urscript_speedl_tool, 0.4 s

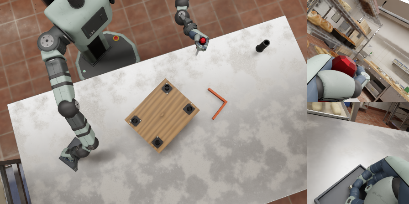R -477 1417 -109, -15 87 -46, -94 3 35, 0, tips 15 33 90, 16 44 92, 6 37 56, -8 35 49. L 204 1046 380, -12 -9 -99, -99 8 12, 0, tips 31 -55 85, 17 -29 60, 4 -28 60, -7 -25 56. Base. Camera 1418, 0 99 15, 100 0 0

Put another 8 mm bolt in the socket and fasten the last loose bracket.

speedl(in_tool([0.016, -0.002, -0.033, 0.03, -0.01, -0.05]), a=5) # right
rq_move(255) # right
set_thumb([0.000, 0.000, 0.000]) # right
set_index([0.000, 0.000, 0.000]) # right
set_middle([0.000, 0.000, 0.000]) # right
set_ring([0.000, 0.000, 0.000]) # right
speedl(in_tool([0.000, 0.000, 0.000, 0.00, 0.00, 0.00]), a=5) # left
rq_move(255) # left
set_thumb([0.000, -0.003, -0.001]) # left
set_index([-0.002, -0.002, 0.000]) # left
set_middle([0.000, 0.000, 0.000]) # left
set_ring([0.000, 0.000, 0.000]) # left
set_base([0.000, 0.000, 0.000])
